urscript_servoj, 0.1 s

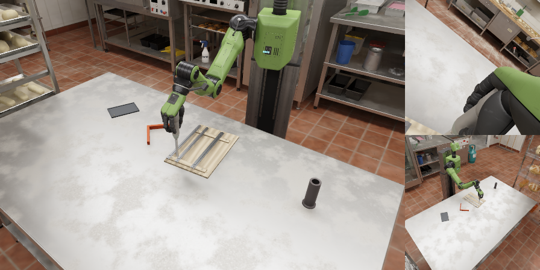R joints 49 10 83 -95 7, 679 -252 177, 1 -3 -100, 97 -22 2, 22, tips 16 20 124, 24 57 125, 6 58 125, -11 44 57. Torso joints 613. Base. Camera 1528 187 845, -75 -29 -59, -36 93 0
servoj([0.8619, 0.1670, 1.4502, -1.6572, 0.1242])
rq_move(197)
set_thumb([0.016, 0.020, 0.124])
set_index([0.024, 0.057, 0.125])
set_middle([0.006, 0.058, 0.125])
set_ring([-0.011, 0.044, 0.057])
set_torso([0.613])
set_base([0.000, 0.000, 0.0000])

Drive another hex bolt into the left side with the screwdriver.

servoj([0.8525, 0.1666, 1.4564, -1.6538, 0.1258])
rq_move(237)
set_thumb([0.015, 0.041, 0.119])
set_index([0.022, 0.048, 0.121])
set_middle([0.006, 0.050, 0.122])
set_ring([-0.010, 0.044, 0.055])
set_base([0.000, 0.000, -0.0003])
